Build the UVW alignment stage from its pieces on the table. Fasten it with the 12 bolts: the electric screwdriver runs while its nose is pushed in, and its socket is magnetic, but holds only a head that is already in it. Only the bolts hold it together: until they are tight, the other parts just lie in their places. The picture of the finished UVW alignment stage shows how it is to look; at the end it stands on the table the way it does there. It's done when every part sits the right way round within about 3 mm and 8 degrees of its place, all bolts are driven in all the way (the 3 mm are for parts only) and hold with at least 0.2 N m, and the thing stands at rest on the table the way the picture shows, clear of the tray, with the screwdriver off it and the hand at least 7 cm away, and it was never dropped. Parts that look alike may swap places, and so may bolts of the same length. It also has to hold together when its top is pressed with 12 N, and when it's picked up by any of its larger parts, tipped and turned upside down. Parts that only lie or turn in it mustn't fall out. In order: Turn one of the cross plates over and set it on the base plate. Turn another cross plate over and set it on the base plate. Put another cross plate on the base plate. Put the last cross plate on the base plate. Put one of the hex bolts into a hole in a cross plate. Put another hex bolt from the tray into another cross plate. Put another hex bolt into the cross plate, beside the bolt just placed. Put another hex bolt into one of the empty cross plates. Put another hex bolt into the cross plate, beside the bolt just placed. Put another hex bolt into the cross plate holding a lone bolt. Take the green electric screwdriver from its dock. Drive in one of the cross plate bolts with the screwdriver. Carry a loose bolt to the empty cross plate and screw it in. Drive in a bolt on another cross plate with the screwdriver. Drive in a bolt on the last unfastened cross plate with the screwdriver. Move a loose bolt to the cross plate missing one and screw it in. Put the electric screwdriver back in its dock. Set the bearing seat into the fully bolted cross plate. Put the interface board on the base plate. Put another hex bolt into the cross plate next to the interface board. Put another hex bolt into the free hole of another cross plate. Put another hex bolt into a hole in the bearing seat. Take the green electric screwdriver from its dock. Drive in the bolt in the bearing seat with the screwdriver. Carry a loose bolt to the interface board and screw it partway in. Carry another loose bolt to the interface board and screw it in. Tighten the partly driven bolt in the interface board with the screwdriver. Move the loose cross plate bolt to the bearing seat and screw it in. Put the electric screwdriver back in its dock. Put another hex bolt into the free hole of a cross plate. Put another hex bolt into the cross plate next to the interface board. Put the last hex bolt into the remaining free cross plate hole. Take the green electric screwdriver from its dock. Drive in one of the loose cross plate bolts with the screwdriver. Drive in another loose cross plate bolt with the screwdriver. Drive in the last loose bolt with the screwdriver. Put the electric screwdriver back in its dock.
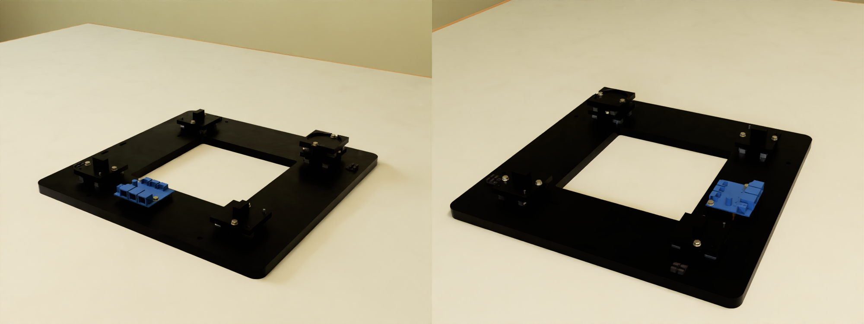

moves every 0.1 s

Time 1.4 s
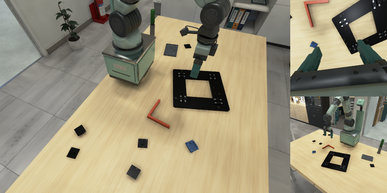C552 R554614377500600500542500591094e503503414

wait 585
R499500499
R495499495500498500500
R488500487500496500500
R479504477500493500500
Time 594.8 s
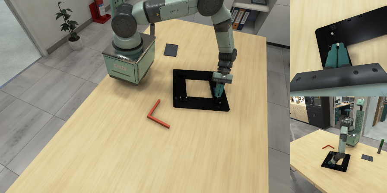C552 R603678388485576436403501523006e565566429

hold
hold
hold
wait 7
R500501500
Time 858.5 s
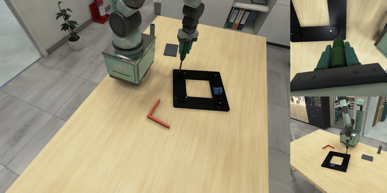C552 R554637437500600500400500497033e518510412

hold
hold
hold
hold
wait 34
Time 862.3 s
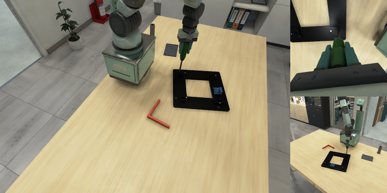C552 R555637437500600500400500497033e518510412

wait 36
R499502500
R499496500
R498488503500501500500
R494481516500505500500
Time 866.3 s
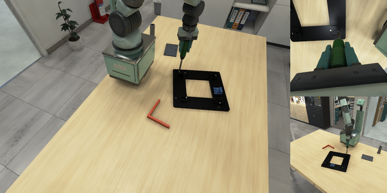C552 R554634438500600500400500498033e516509412

R490477530500510500500
R486479540500514500500
R483482545500516500500
R481484547501517500500
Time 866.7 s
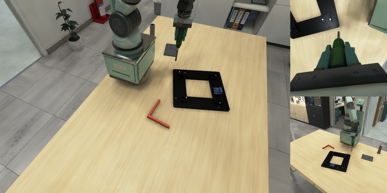C552 R548626456500600499402500519033e509504423

R480486547501517500500
R481487547500517500500
R483488547500517500500
R484488549501517500500
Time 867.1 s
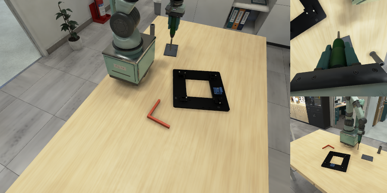C552 R540621476500600499410501543033e505502433

R484489549501517500500
R484490549501517501500
R483489549500517501500
R482489550500517500500
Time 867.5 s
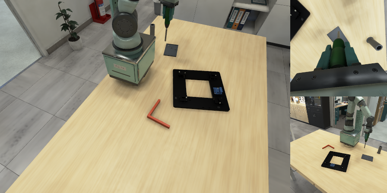C552 R533616497500600499423500564033e507503441

R481490549501517500500
R482491548501517500500
R482491547500517500500
R482490548500517500500
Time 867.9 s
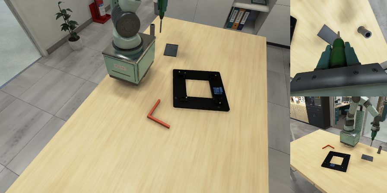C552 R526612518500600499442500581033e510505452

R482490548501517500500
R482491549501517500500
R481492550500517500500
R482494550500517500500
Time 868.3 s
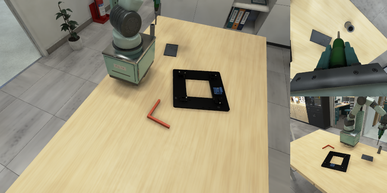C552 R518609539500600499464501593033e512511466

R484500545501516500500
R488516532501512500500
R493533518500507499500
R497544507
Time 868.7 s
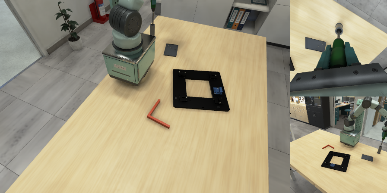C552 R514618551500600499479501598033e512518479

R497547501e511519518
R498544498
R499539498
R499532500
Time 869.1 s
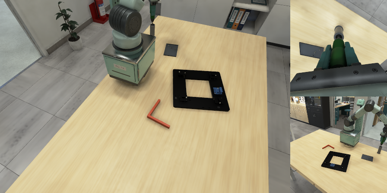C552 R513637551500600499479501598033e516526487

R500525500
R500516500
R500509500
R500505500
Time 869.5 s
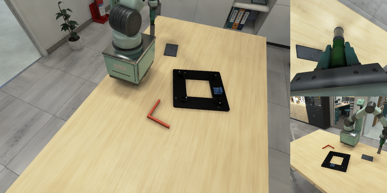C552 R513644551501600500479501598033e517530491

R501503500
R500501500500500501500
hold
hold
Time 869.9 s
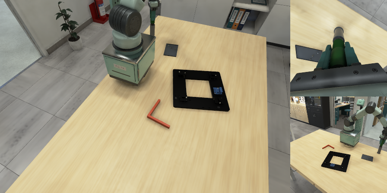C552 R514644551500600500479500598033e517530491

hold
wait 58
R499501500500500500529
hold
hold
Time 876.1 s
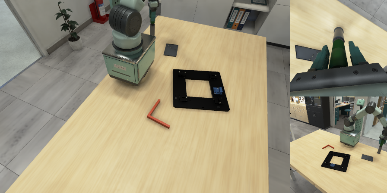C552 R513644551501600500479500598059e517530492

R501500499500500501500
R501498500
R501492500
R500483500
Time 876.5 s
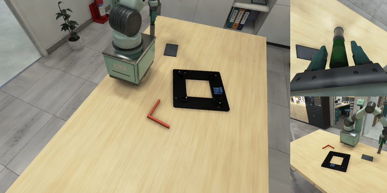C552 R514642551500600500479500598062e517530491

R501469500
R501458500
R502451498500501500500
R504450494500504500500
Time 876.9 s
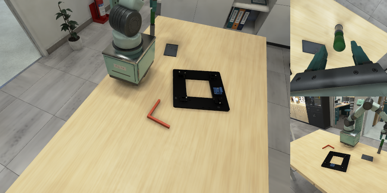C552 R514624550500600500480500598062e515522483

R514456486500511500500
R523463478500518500460
R530475470499523500460
R533486466499526500460
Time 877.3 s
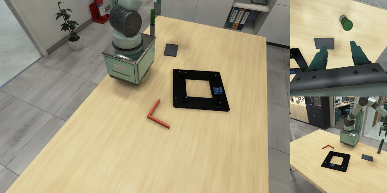C552 R524610540500600500508500600052e511513471

R535497466500527500460
R536506466500527500467
R536515467498527497500
R534522470496525493500
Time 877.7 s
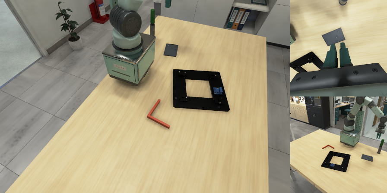C552 R539614525503600498546500589012e511509464

R530528474493522489500
R527534475490521485500e504511521
R524538478488518483500
R522542480486516483500
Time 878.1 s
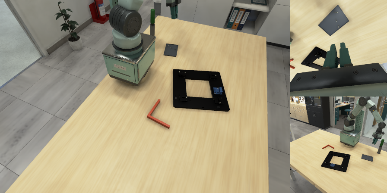C552 R551629515520596480570500571012e513514472

R517544483485513485500
R514546486485511486500
R511549488486509488500
R509551490488508490500
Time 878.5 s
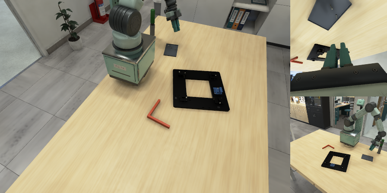C552 R556649508531584456581501558012e515529492

R507551493490506493500
R506550497493504494500
R504546498495502496500
R502540498
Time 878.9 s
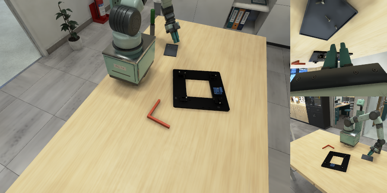C552 R558669507534577446584501554012e517549506

R501528499499500499500
R500517500
R500507500
hold
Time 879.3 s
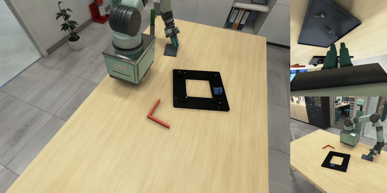C552 R559675506535576446584500554012e518557509

hold
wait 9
R500504500
R500510501
R500514501
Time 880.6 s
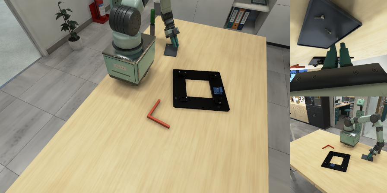C552 R559677506534577446584500554012e518558510

R500513501e504511502
R500509500
R500506500
R500503501
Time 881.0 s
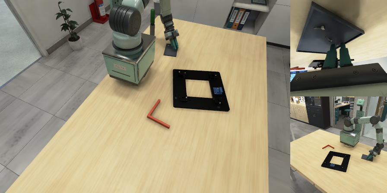C552 R559681507534577446584500554012e519562510

hold
R500501501500500500494
hold
hold
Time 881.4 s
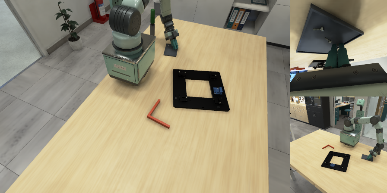C552 R559681507535576445584500554006e519562511

hold
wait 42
R499501499
R499495499
R500488497
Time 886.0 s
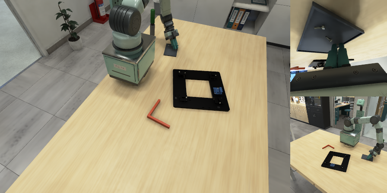C552 R558680507535576446584500554006e519562511

R503479487501505500500
R505473475501510500500
R506473464500515499500
R506479457500517499500
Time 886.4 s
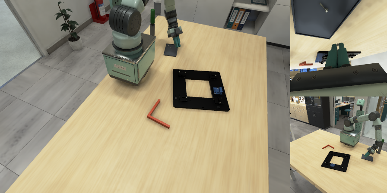C552 R560669495526577441592499540006e521551505

R506485452500519499500
R505488450500520499500e514487482
R503490451500520499500e509490487
R503491451500520499500e508491488
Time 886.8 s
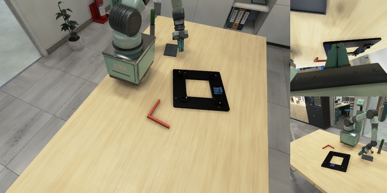C552 R562664474510577437599497512006e526545497

R502493451500520499500
R500495449501520499500e513494484
R498497449504519499500
R498498448507519498500
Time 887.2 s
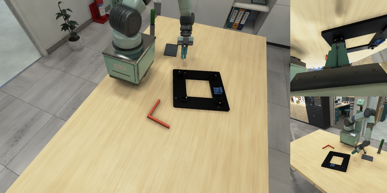C552 R561663452493579439598496482006e532542490

R497498449510519496500
R495499451512518495500
R494499454514517494500
R494498454516517492500
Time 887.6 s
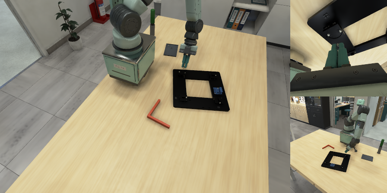C552 R559662432486590459590494456006e540534471

R494499456517516490500
R494501457517516488500
R494502462516514487500
R493502465515513487500
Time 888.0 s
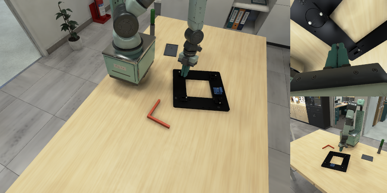C552 R556663414497599483576492436006e543526441

R493503468514512487500
R493504469514511486500
R493505470514510485500
R493505470513511484500e471509417
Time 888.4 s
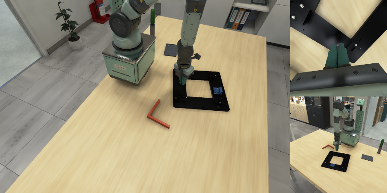C552 R553664402517599502563491423006e536525405

R493506471512511483500
R491508470513511481500
R491510470512510480500
R492513473511509481500e450537433
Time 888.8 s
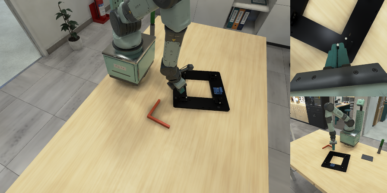C552 R549668389545588514547490413006e517534373

R493516480508508484500
R496516489505504490500
R499513496
R500508499
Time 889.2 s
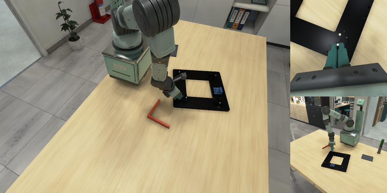C552 R548674385556581516542490410006e507546358

hold
hold
hold
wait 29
R500502500501501500500
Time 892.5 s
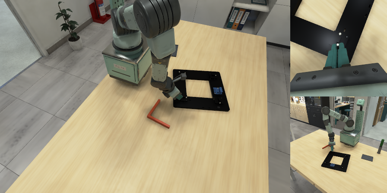C552 R548674385556581516542490410006e507547358

R499504500503501500500
R499504500
R500503500
R500503501
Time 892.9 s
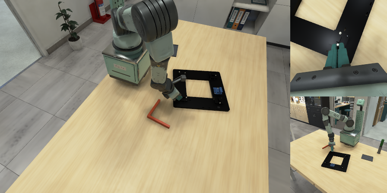C552 R548676385556581518541492409006e506549356

R500503500
R500502500
R500502500
hold
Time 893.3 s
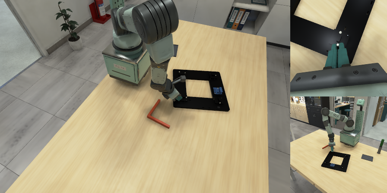C552 R548677385556581518541492409006e506550356

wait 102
R500501500
R500501500500500500506
R500501500
hold
